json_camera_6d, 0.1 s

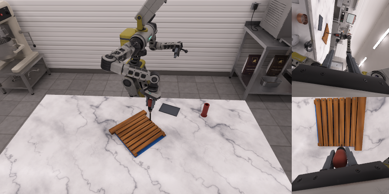R 27 57 1166, -12 85 52, -78 -40 48, 32. L 268 -388 1592, -32 62 -72, -1 -76 -65, 40. Base. Camera 987, -1 -76 -65
{"right": {"position": [0.027, 0.057, 1.166], "rotation": [-0.611, 0.352, -0.710, -0.783, -0.399, 0.476], "gripper": 0.032}, "left": {"position": [0.268, -0.388, 1.592], "rotation": [0.948, 0.196, -0.249, -0.012, -0.763, -0.646], "gripper": 0.040}, "base": [0.000, 0.000, 0.000]}

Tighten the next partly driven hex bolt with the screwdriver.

{"right": {"position": [0.027, 0.057, 1.166], "rotation": [-0.610, 0.350, -0.711, -0.784, -0.400, 0.476], "gripper": 0.000}, "left": {"position": [0.268, -0.388, 1.592], "rotation": [0.948, 0.196, -0.249, -0.012, -0.763, -0.646], "gripper": 0.040}, "base": [0.000, 0.000, 0.000]}
